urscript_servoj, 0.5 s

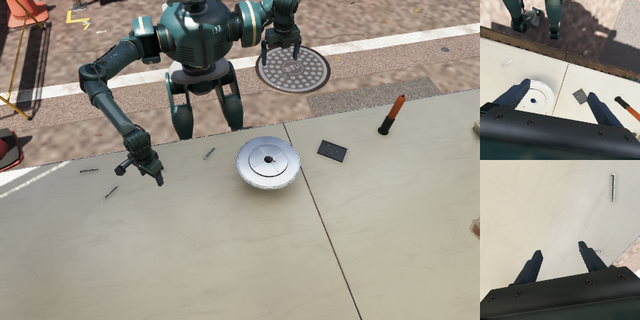R joints 105 38 -113 66 -73 83 -106, 579 -294 927, 0 0 -100, -76 -65 0, 70. L joints -12 132 41 113 -43 93 -136, 333 249 1136, -1 1 -100, 0 100 1, 110. Torso joints 330. Base. Camera 1240 -156 1914, -54 15 -83, 27 96 0
servoj([1.8398, 0.6555, -1.9682, 1.1518, -1.2789, 1.4512, -1.8439]) # right
rq_move(93) # right
servoj([-0.2012, 2.3090, 0.7195, 1.9685, -0.7443, 1.6188, -2.3716]) # left
rq_move(0) # left
set_torso([0.330])
set_base([0.000, 0.000, 0.0000])

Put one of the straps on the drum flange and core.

servoj([1.8384, 0.6535, -1.9683, 1.1481, -1.2785, 1.4521, -1.8463]) # right
servoj([-0.2022, 2.3101, 0.7201, 1.9681, -0.7442, 1.6173, -2.3712]) # left
set_base([0.006, -0.002, -0.0521])
